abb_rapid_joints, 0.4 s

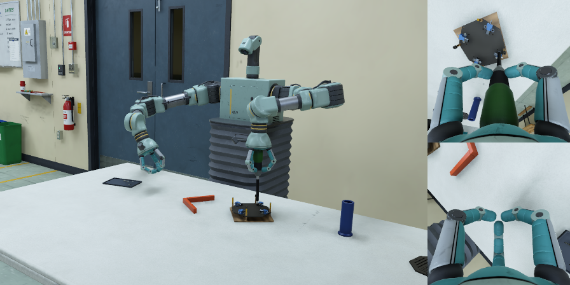R joints 75 38 -84 80 -96 80 -81, 551 -134 87, -7 52 -85, 2 -85 -53, 10, tips 0 -13 133, 11 6 133, -11 7 133. L joints 102 53 -110 106 -117 95 -105, 486 309 153, 2 3 -100, -61 -79 -4, 23, tips 0 20 131, 15 -11 132, -19 -8 132. Torso joints 338. Base. Camera 1810 1041 538, -80 -57 -18, -58 81 3
T_ROB_R: MoveAbsJ [74.9,38.2,-84.4,79.8,-95.8,79.7,-80.6], vmax, fine, tool0;
T_ROB_R: g_MoveTo 10.3;
T_ROB_R: Set_thumb [0.0,-13.4,132.9];
T_ROB_R: Set_index [11.2,6.4,132.5];
T_ROB_R: Set_middle [-11.3,6.5,132.7];
T_ROB_L: MoveAbsJ [102.2,53.3,-109.5,105.6,-116.6,94.8,-105.2], vmax, fine, tool0;
T_ROB_L: g_MoveTo 23.3;
T_ROB_L: Set_thumb [0.0,19.8,131.1];
T_ROB_L: Set_index [14.8,-10.7,131.5];
T_ROB_L: Set_middle [-19.2,-8.2,132.1];
Set_torso [338.1];
Set_base [0.0,0.0,0.0];

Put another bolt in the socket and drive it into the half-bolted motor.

T_ROB_R: MoveAbsJ [83.1,39.5,-96.6,72.8,-104.2,88.9,-109.2], vmax, fine, tool0;
T_ROB_R: g_MoveTo 10.0;
T_ROB_R: Set_thumb [0.0,-13.5,132.9];
T_ROB_R: Set_index [11.1,6.2,132.7];
T_ROB_R: Set_middle [-11.4,6.6,132.7];
T_ROB_L: MoveAbsJ [102.4,53.3,-109.5,105.7,-116.5,94.9,-105.2], vmax, fine, tool0;
T_ROB_L: g_MoveTo 8.5;
T_ROB_L: Set_thumb [0.0,5.8,122.0];
T_ROB_L: Set_index [-6.2,1.3,113.4];
T_ROB_L: Set_middle [3.9,1.7,115.0];
Set_base [0.0,-0.1,0.0];
